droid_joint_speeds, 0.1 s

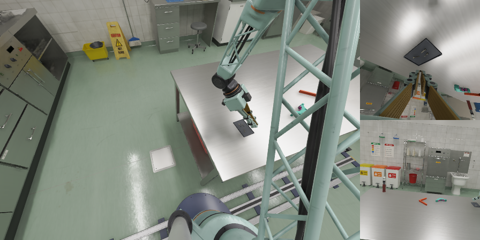R joints -37 43 118 -49 60 160, 601 149 70, 10 -75 -66, 99 13 0, 6. Torso joints 8. Base. Head 38 56. Camera 35 255 666, 44 35 -83, 62 -79 0

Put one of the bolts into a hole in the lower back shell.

[0.49, -0.25, -0.14, 0.25, -0.33, -0.63, 0.96, 0.000, 0.000, 0.000, 0.00, 0.00, 0.00]
